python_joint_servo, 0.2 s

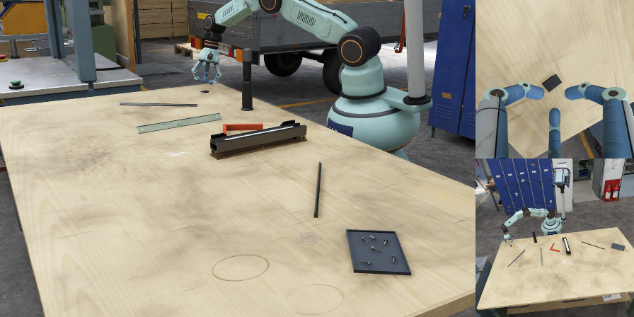R joints 67 55 57 28 64 -26, 298 -595 39, 25 6 -97, 59 -80 10, 36, tips 0 -26 133, 22 13 132, -22 13 132. Torso joints 155. Base. Camera 1171 1424 489, -43 -84 -34, -89 46 -1
arm.servo_j([1.167, 0.957, 0.991, 0.484, 1.123, -0.449])
arm.gripper.move(0.036)
arm.move_thumb(0.000, -0.026, 0.133)
arm.move_index(0.022, 0.013, 0.132)
arm.move_middle(-0.022, 0.013, 0.132)
torso.move(0.155)
base.move(0.000, 0.000, 0.000)

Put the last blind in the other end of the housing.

arm.servo_j([1.099, 0.978, 0.906, 0.244, 1.165, -0.237])
arm.move_thumb(0.000, -0.026, 0.132)
arm.move_middle(-0.021, 0.013, 0.133)
